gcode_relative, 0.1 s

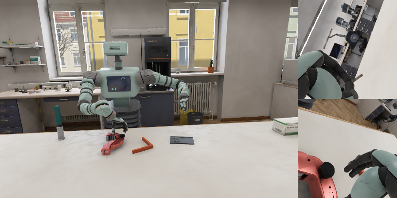R 495 29 83, 1 0 -100, -50 87 0, 56, tips 13 5 104, 18 73 105, 3 74 105. L 438 458 170, 58 13 -81, -77 42 -48, 0, tips 15 -34 90, 16 -46 91, 6 -37 57. Base. Camera 1520 168 515, -97 5 -22, 6 100 -3

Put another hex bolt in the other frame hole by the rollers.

T1 G91 G1 X0.0 Y0.0 Z0.0 A0.0 B0.0 C0.0 S55.6
T2 G91 G1 X-0.1 Y-0.4 Z0.0 A0.2 B0.0 C-0.3 S0.0
